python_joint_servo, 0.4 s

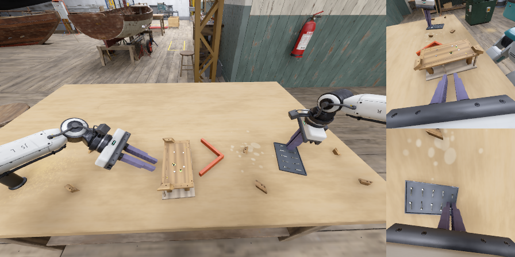R joints 104 60 -123 81 -85 63 -54, 532 -448 777, 15 -5 -99, 95 -29 15, 6. L joints 62 59 -76 95 -56 60 -76, 441 140 804, -7 -76 -64, -100 9 0, 20. Torso joints 278. Base. Camera 152 -2 1252, 73 -2 -68, -3 -100 0
right.servo_j([1.808, 1.043, -2.155, 1.408, -1.478, 1.094, -0.941])
right.gripper.move(0.006)
left.servo_j([1.077, 1.024, -1.328, 1.665, -0.985, 1.054, -1.326])
left.gripper.move(0.020)
torso.move(0.278)
base.move(0.000, 0.000, 0.000)

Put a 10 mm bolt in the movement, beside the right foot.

right.servo_j([1.823, 1.048, -2.149, 1.415, -1.480, 1.111, -0.940])
right.gripper.move(0.000)
left.servo_j([1.077, 1.025, -1.328, 1.667, -0.986, 1.053, -1.326])
